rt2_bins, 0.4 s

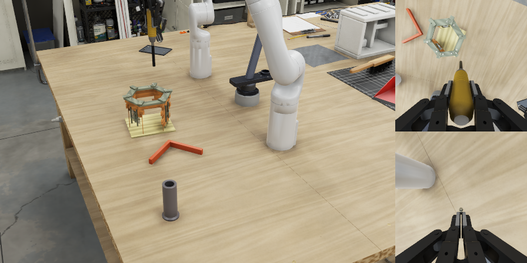R 187 -511 144, -18 32 -93, 84 -45 -31, 2. L 369 -72 370, 0 0 -100, 30 -96 0, 30. Camera 864 1395 827, -36 -78 -51, -91 42 0

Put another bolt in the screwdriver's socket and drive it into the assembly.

0 166 188 135 169 109 144 254 128 128 128 128 128 128 255
